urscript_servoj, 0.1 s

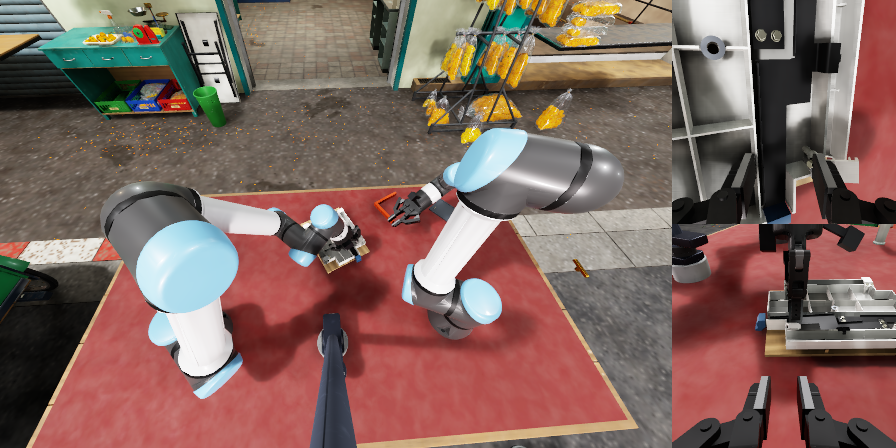R joints -24 12 123 80 55 23, 416 -278 111, -36 80 -47, 91 41 0, 20. L joints 44 22 123 165 83 -110, 351 -90 53, 16 -35 -92, 38 -84 39, 43. Camera -89 -5 852, 56 -4 -83, -6 -100 0
servoj([-0.4166, 0.2042, 2.1420, 1.3988, 0.9520, 0.3984]) # right
rq_move(195) # right
servoj([0.7663, 0.3790, 2.1397, 2.8805, 1.4402, -1.9200]) # left
rq_move(126) # left

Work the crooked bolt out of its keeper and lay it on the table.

servoj([0.7685, 0.3820, 2.1329, 2.8658, 1.4457, -1.9202]) # left
rq_move(128) # left
